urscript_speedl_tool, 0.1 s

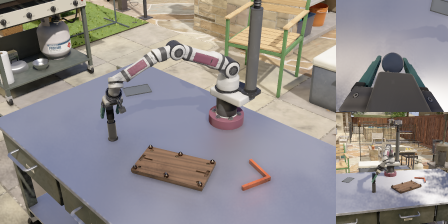R -293 980 1597, -24 87 44, 88 0 48, 62. Camera 1114, -2 52 85, 100 3 0

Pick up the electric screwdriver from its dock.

speedl(in_tool([0.003, 0.000, 0.003, 0.00, 0.00, 0.00]), a=5)
rq_move(57)
